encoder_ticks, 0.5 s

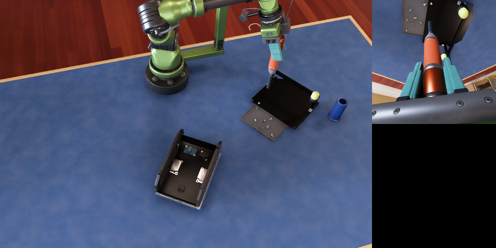R joints 26 40 113 107 -76 89 13, 234 314 286, 21 30 -93, -82 57 -1, 35. Camera 962 -178 1086, -55 15 -82, 26 97 0
2340,2508,3335,3262,1181,3058,2191,35

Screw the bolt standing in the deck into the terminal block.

2448,2589,3381,3485,1139,2967,2327,0
